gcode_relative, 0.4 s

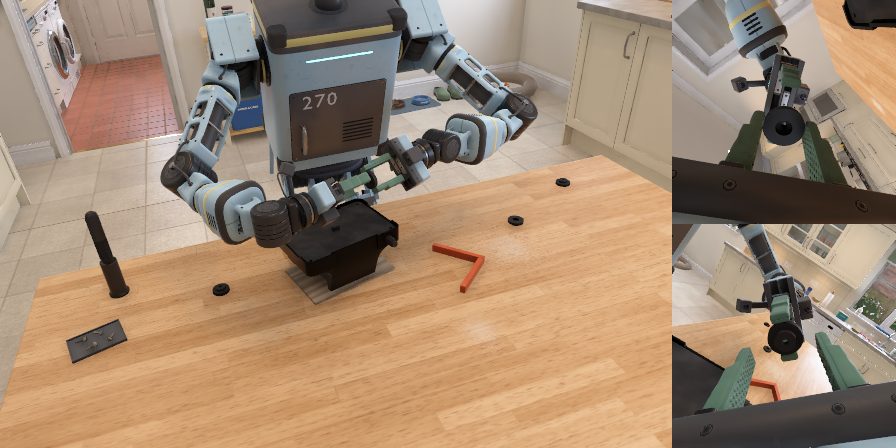R 484 -84 1036, -37 93 -1, 65 27 71, 62. L 468 -40 1036, 37 -93 -2, 65 28 -71, 39. Base. Camera 1404 -366 1550, -82 21 -53, 29 95 -7

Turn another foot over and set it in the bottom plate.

T1 G91 G1 X-10.9 Y-66.9 Z-28.9 A-14.9 B-6.3 C1.1 S62.2
T2 G91 G1 X-9.7 Y15.2 Z-24.7 A18.3 B12.3 C3.2 S0.1
